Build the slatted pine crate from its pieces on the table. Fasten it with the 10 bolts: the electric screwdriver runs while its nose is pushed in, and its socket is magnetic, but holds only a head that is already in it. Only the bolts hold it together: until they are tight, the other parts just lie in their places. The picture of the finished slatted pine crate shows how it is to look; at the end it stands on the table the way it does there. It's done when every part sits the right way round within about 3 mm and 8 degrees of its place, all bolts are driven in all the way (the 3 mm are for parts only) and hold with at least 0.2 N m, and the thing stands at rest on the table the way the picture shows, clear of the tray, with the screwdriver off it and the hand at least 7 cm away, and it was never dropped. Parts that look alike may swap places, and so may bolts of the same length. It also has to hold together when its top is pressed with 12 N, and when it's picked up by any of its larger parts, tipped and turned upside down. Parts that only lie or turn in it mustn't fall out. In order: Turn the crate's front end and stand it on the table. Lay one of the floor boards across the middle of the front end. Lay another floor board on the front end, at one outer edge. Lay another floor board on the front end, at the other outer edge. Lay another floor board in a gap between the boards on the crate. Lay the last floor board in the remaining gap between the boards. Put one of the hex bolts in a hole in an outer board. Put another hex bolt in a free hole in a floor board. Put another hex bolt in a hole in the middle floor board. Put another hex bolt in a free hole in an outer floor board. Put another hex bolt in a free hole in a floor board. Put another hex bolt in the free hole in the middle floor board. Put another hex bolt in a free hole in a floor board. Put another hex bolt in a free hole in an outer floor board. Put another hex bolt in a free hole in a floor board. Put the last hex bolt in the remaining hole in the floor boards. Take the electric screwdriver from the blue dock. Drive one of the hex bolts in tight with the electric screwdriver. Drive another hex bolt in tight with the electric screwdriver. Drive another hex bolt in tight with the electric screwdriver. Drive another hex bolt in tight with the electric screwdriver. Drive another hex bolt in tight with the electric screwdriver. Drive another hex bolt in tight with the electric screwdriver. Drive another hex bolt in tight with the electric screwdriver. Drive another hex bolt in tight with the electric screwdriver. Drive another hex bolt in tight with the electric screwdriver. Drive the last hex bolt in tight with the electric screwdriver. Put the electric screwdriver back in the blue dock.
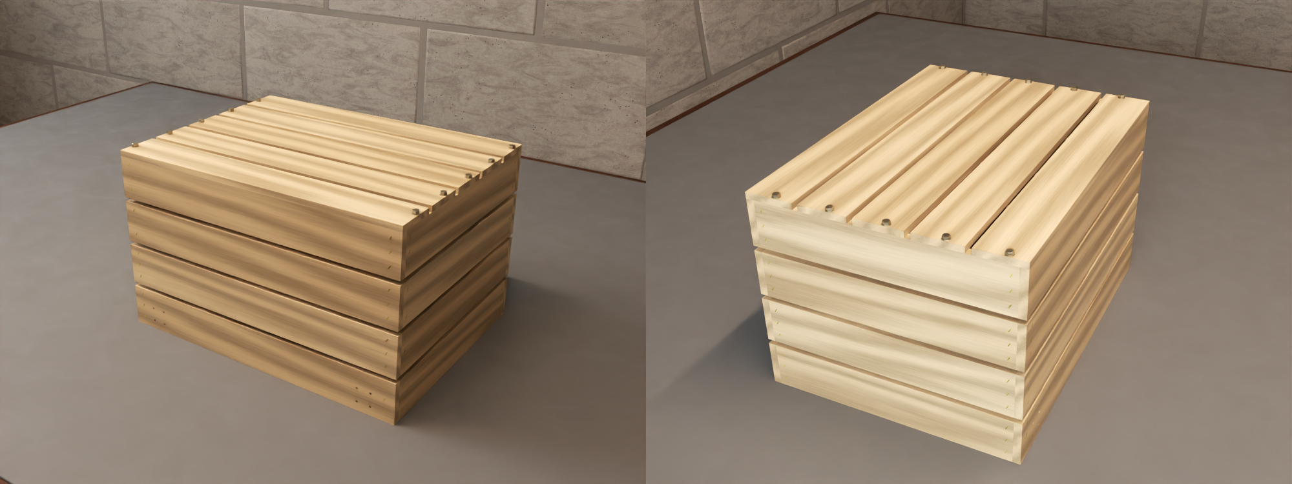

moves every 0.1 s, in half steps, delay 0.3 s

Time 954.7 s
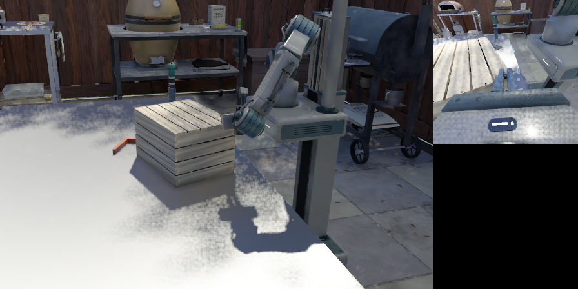C522 R514615597479526594597494524006e567545597

hold
R500496497
R501488492
R503478485
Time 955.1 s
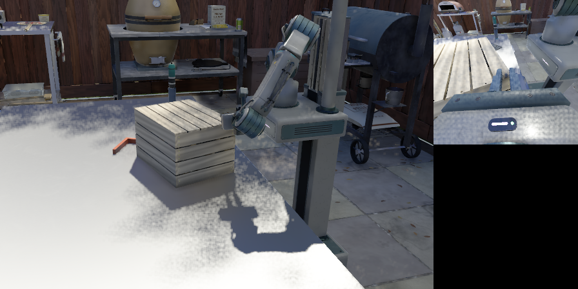C522 R514615596479526594597494524015e567545597

R506468478
R503466485497500500503
R493474508493500498500
R479486536489502498495
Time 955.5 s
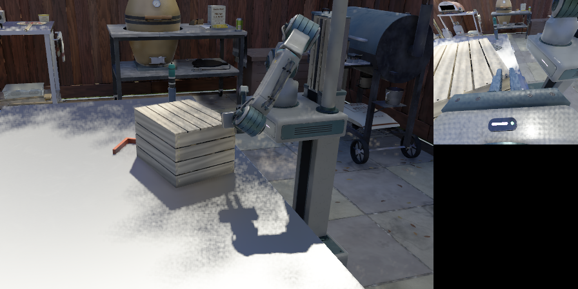C522 R515613595478526594597494524015e566544597

R469494561485502497500
R462498579481502495500
R456500591476502495500e486428551
R454500595476502495500
